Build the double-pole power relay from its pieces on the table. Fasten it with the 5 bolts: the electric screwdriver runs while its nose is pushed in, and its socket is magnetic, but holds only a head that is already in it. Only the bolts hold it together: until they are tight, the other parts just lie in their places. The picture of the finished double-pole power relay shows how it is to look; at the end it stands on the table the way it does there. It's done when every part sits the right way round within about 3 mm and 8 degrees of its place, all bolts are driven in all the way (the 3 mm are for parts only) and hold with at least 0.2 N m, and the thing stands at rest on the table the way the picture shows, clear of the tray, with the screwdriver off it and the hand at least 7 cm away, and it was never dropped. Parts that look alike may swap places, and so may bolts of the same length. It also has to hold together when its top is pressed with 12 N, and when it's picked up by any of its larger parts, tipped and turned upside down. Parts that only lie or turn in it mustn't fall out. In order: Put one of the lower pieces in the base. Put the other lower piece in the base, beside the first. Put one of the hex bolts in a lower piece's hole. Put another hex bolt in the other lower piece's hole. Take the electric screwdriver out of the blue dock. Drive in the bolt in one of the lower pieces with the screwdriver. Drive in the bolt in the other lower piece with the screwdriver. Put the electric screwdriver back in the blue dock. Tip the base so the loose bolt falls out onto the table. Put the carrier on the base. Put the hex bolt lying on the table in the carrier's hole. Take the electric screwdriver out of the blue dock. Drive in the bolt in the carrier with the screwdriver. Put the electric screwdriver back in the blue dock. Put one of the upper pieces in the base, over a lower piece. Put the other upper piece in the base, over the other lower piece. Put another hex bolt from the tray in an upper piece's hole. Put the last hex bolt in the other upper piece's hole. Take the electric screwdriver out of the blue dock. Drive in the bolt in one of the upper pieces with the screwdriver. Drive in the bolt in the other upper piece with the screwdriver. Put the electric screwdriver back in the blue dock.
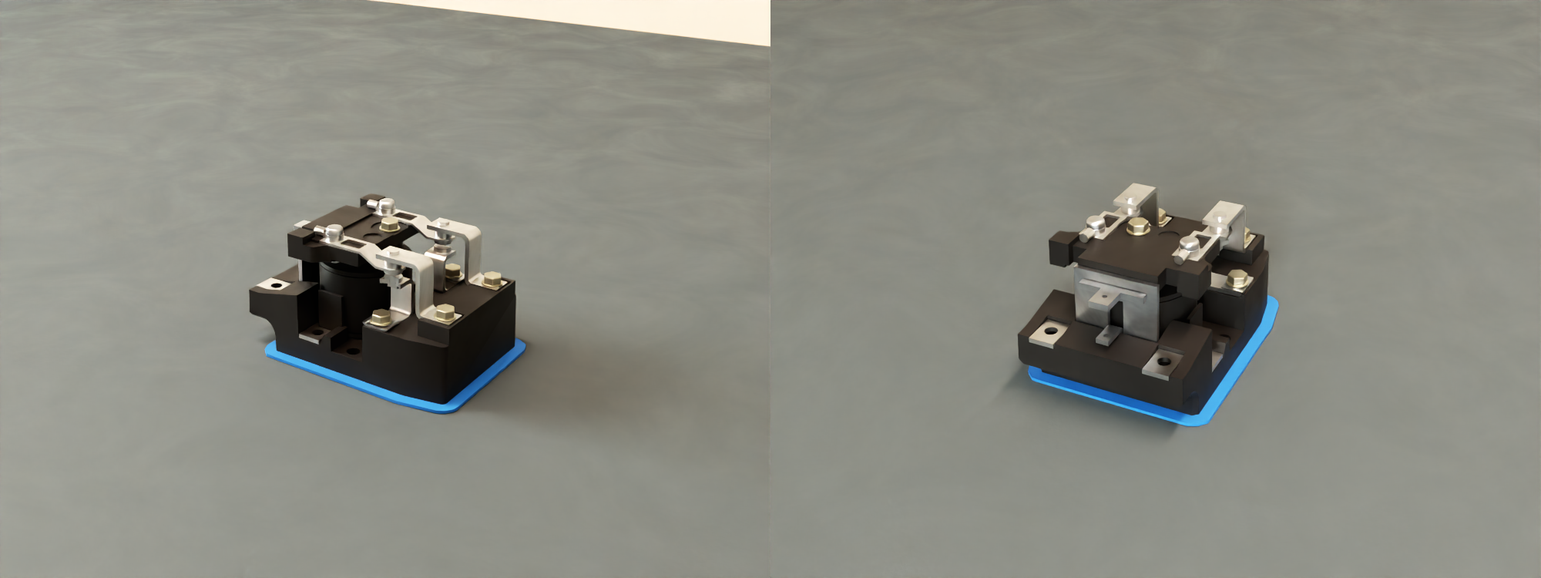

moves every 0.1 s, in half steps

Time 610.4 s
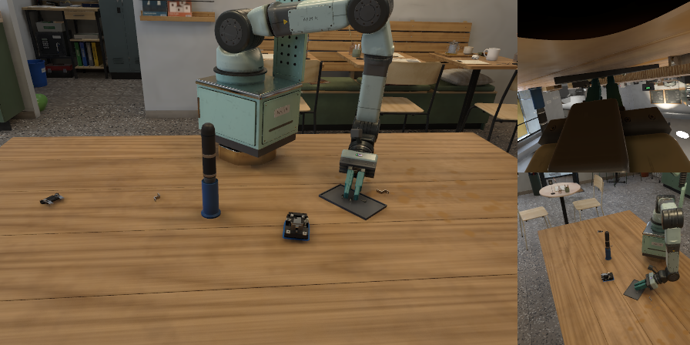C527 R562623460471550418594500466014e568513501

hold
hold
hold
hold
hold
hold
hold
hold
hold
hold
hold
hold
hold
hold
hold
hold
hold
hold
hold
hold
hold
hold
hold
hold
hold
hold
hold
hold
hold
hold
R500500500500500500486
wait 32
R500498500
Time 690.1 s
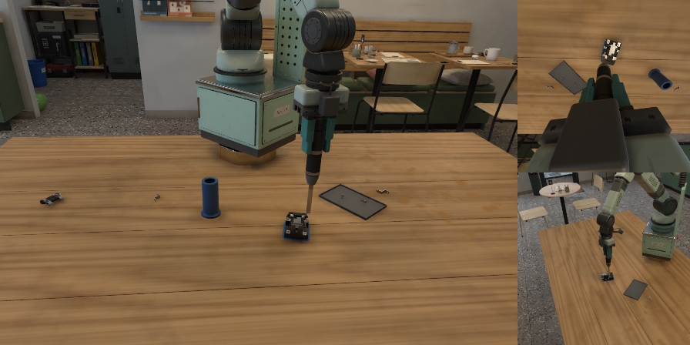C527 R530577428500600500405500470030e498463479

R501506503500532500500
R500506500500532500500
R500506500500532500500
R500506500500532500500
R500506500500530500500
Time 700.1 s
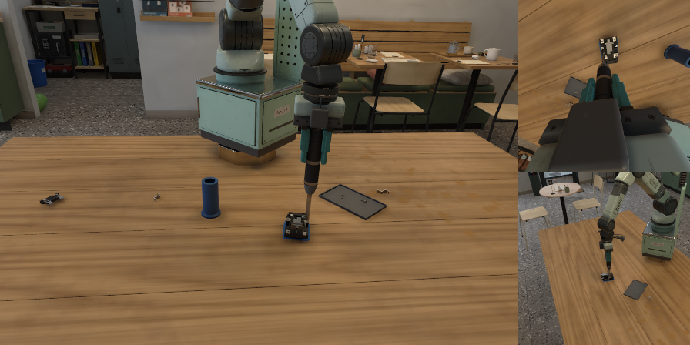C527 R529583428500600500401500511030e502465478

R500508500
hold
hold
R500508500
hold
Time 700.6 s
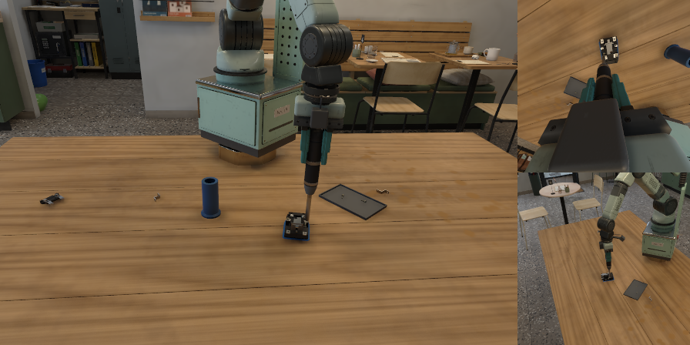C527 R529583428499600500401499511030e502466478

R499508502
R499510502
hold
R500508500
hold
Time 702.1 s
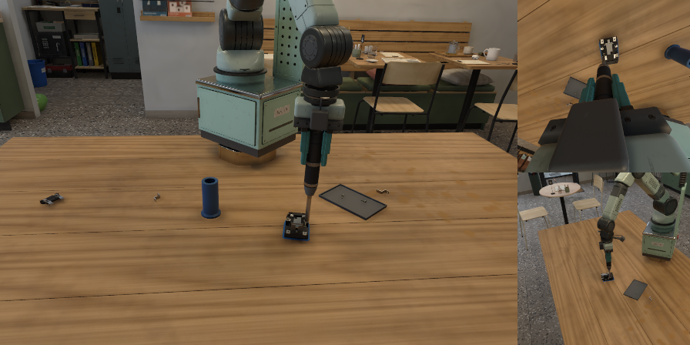C527 R530584428499600500401499511030e503466477

hold
hold
hold
hold
hold
Re517502502
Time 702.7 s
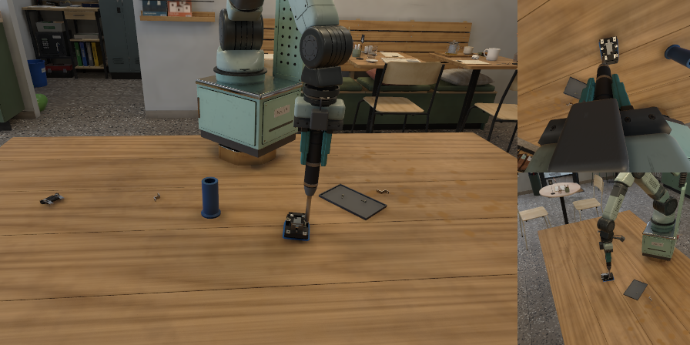C527 R529584428500600500401500511030e502466477

hold
hold
hold
hold
hold
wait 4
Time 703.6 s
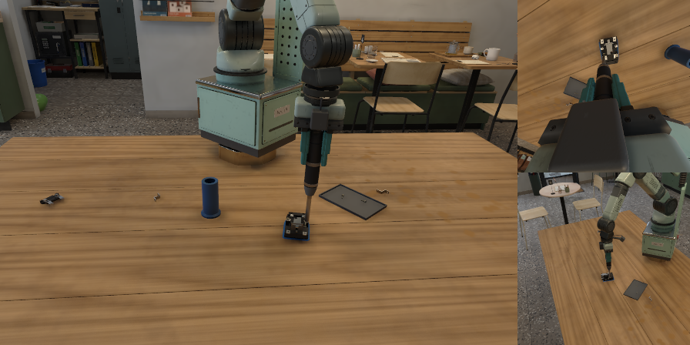C527 R530584428499600500401499511030e504466478

hold
hold
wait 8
R499506502
R499500502
R499496502
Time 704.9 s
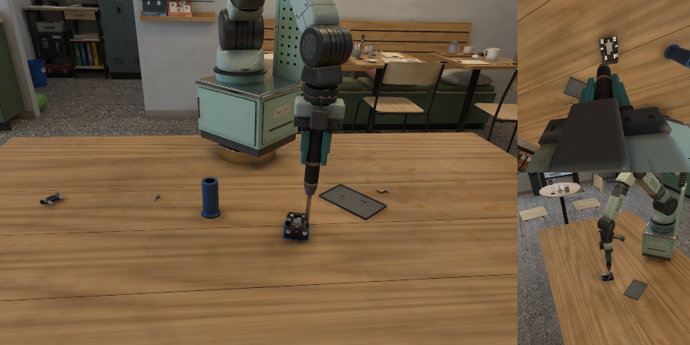C527 R529584428499600500401499511030e504465478

hold
R505502498503500504500
R518504496502500513500
R530506496504500523500
R537506495503500527500
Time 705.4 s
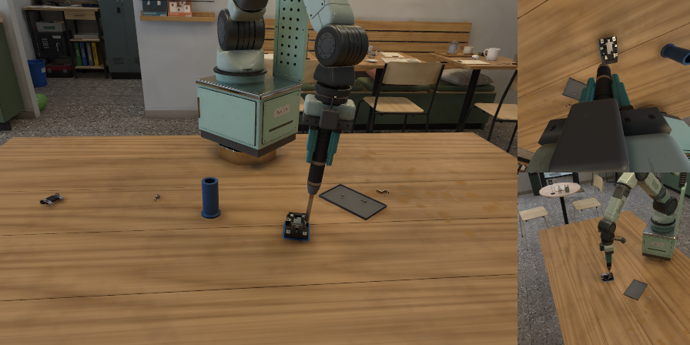C527 R532583428492600501401492511030e511468478

R539508496504500530500
R539512496504500530500
R537514495504500530500
R533514498504502525500
R523512499503500520500
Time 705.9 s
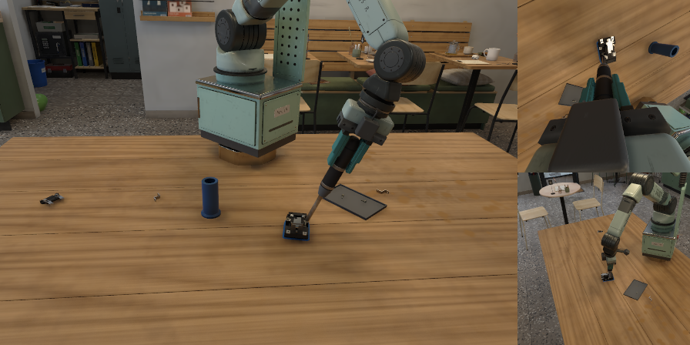C527 R543585427465593505407465510030e530480477

R512506500
R502500501
R500494500
R504486500
R507478499
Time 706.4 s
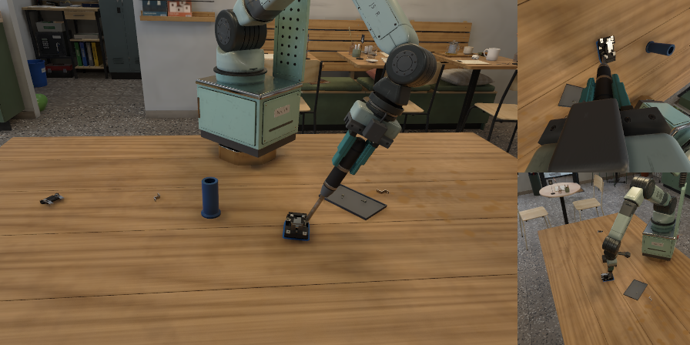C527 R545585427459591505409459509030e532482477

R502470501
R488460505501498498500
R467454509498494495500
R442454514499490490500
R424458518500486488500
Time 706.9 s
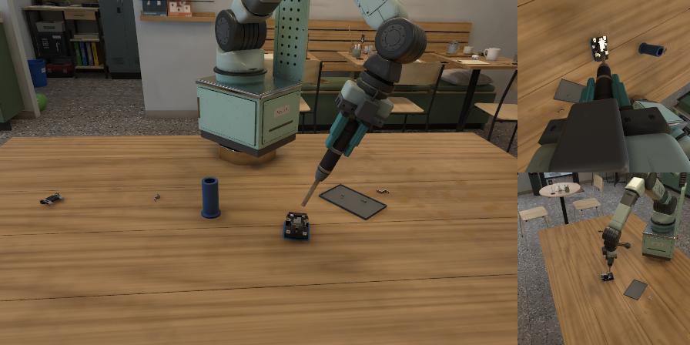C527 R539575428463593503407463506030e525471482

R412460518501484487500
R407462520501484487500
R409466521501484487500
R410468523501484487500
R411468522501484485500
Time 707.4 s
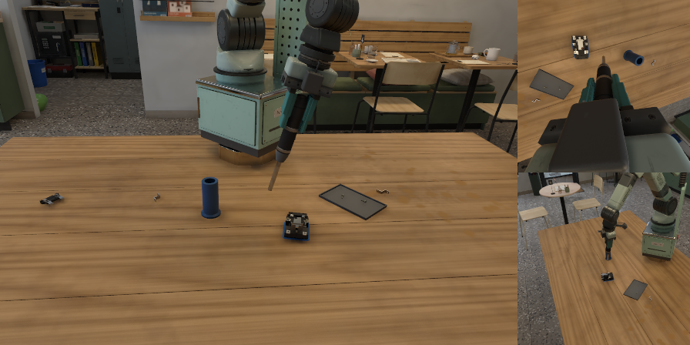C527 R517567433475597499404475493030e505455492

R408470522501484485500
R408472522503482486500
R404474520503482486500
R406476521503484486500
R408480522505484487500
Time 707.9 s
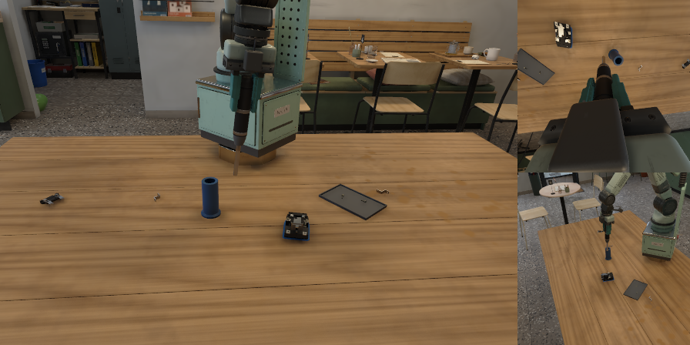C527 R489559439491600498403491475030e487448502

R413486521505482487500
R431500517504484489500
R456520510501492494500
R475530504501496498500
R490530501
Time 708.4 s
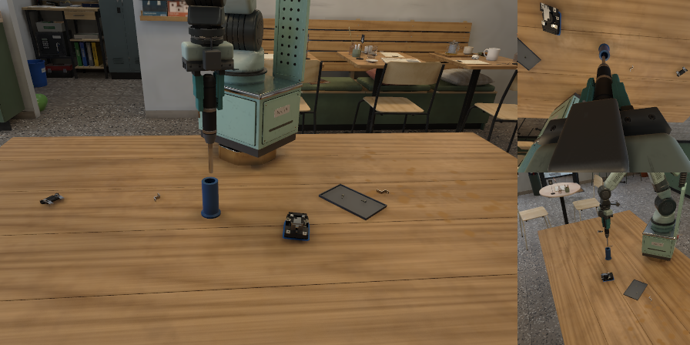C527 R474561443500600500406500465030e479448503

R497528501
R500528500
R500528500
R500536500
R500544500
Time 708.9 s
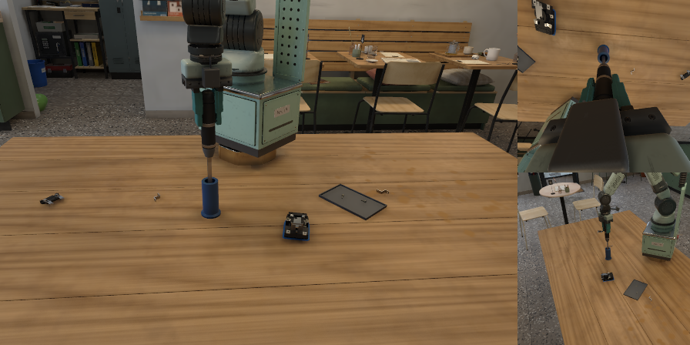C527 R473570443500600500406500465030e478451497

R502548501
R502544501
R500540500
R498530499
R498522499
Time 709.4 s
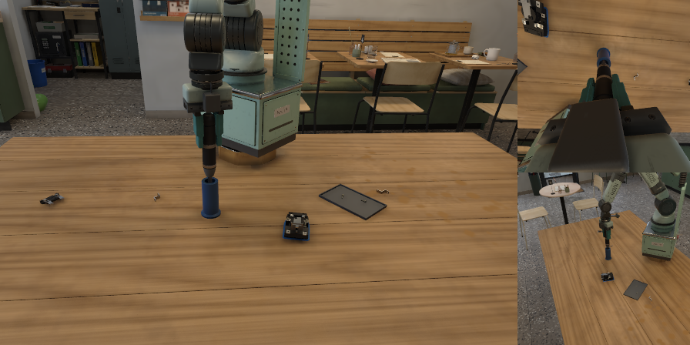C527 R473582443500600500406500465030e476456488

R500512500
hold
R500500500
hold
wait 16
R500500500499500497500
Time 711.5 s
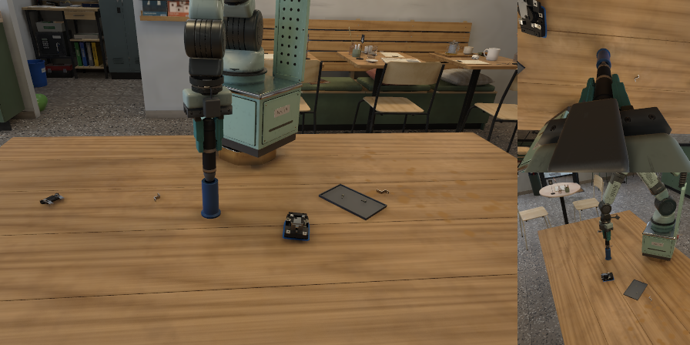C527 R473584443500600500406500465030e476457487

R500504500
R500508500500500500500
R500508500
R501508498
R500506500
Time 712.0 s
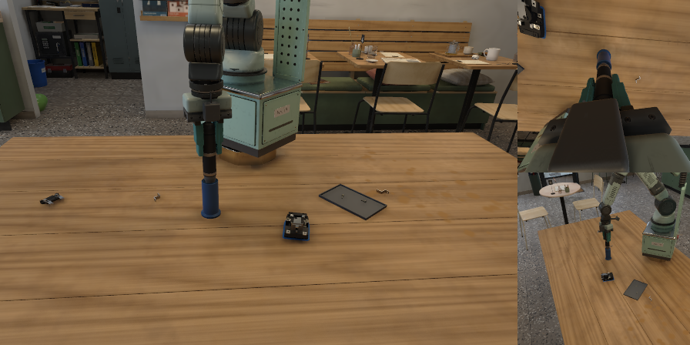C527 R473586442500600500406500465030e475458485

R500504500
R502504501
R502504501
R500498500
hold
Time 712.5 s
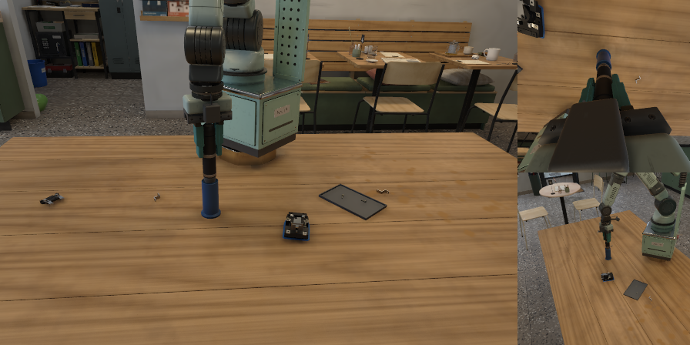C527 R473587443500600500406500465030e476458485

hold
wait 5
R502500501500500500532
hold
hold
R500500500
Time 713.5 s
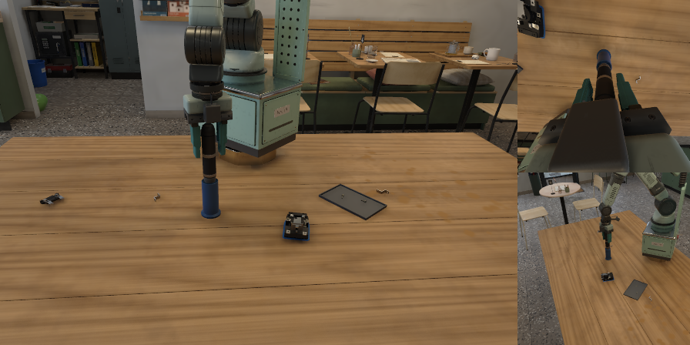C527 R473587443500600500406500465053e476458485

hold
hold
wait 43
R500498500
R500492500
R500482500
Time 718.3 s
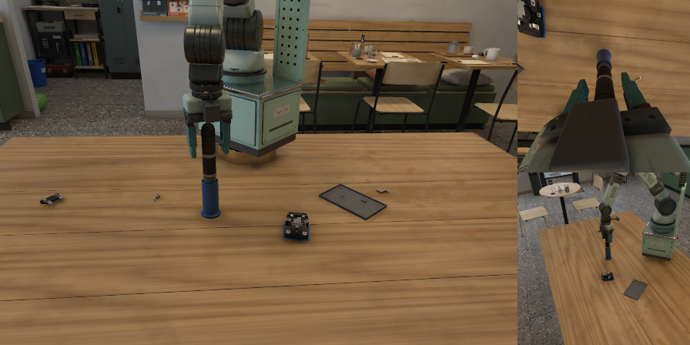C527 R473586443500600500406500465062e475458485

R499466502
R500450500
R502442501
R501438498
R499440497
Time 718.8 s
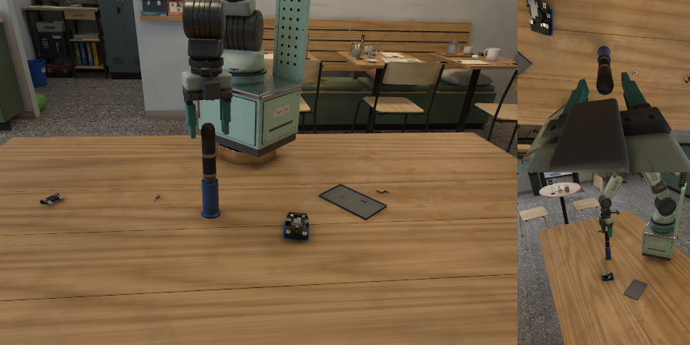C527 R473573443500600500406500465062e477452495

R501442498500502500532
R510434499502510501500
R522426494502524501500
R536442488504544500500
R545468484505560498500
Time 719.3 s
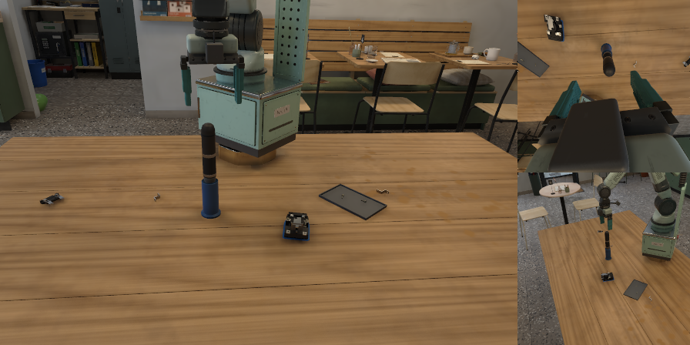C527 R476557442500600501403500477094e481447505

R549492481507566499500
R553510479507568499500
R556526481505570498500
R558536482505570498500
R556546481504568497500
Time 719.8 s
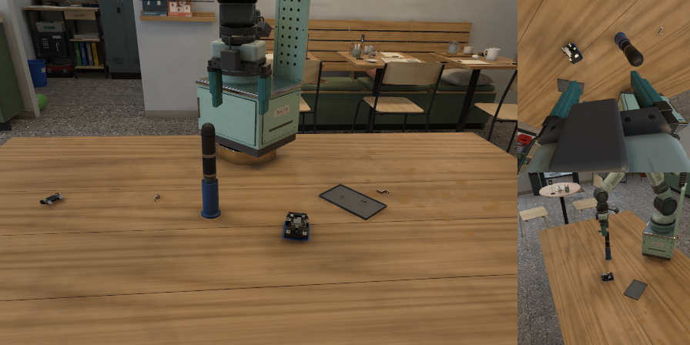C527 R492559436503600507411500545094e487450497

R557558479505568496500
R555568480503568495500
R557578479503570495500
R556586481503568495500
R556590481503566495500
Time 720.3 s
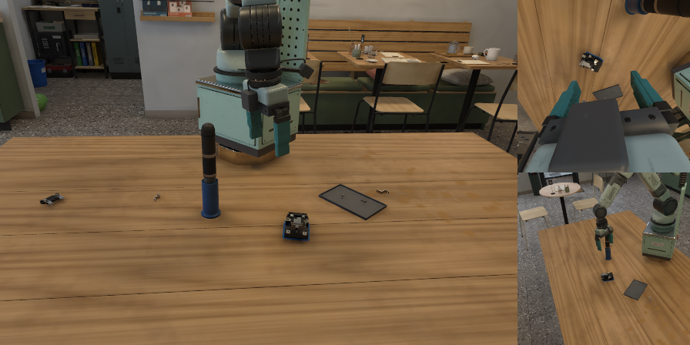C527 R507578431511599506455500589094e495460482

R551596482500564496500
R545598484498560495500
R542598486498554495500
R536594488500544496500
R527584492499528497500
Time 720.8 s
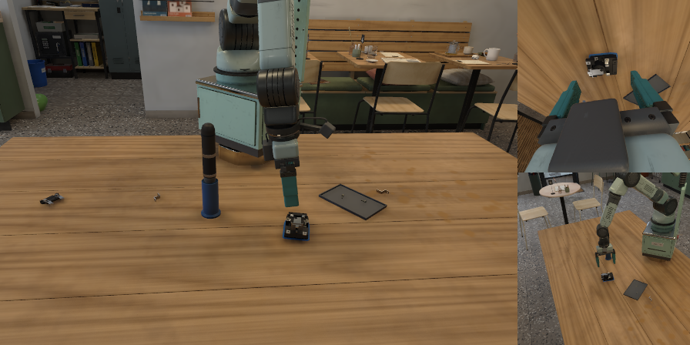C527 R520604427517599500506499600094e503476468

R519574494498516499500
R511556497
R507546499
R504536500
R504530500
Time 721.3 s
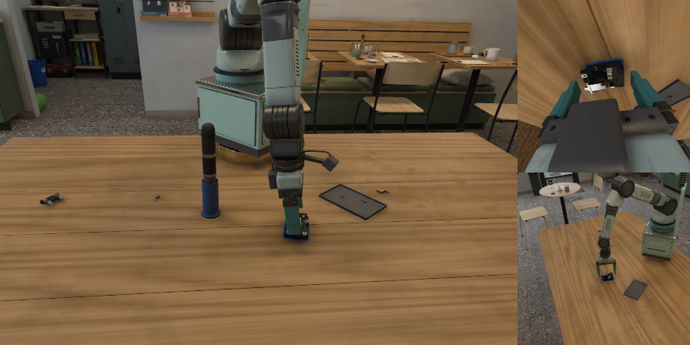C527 R523620426517599498513500599094e505488461

R503522499
R503516499
R503510499
R503506499
R503504499
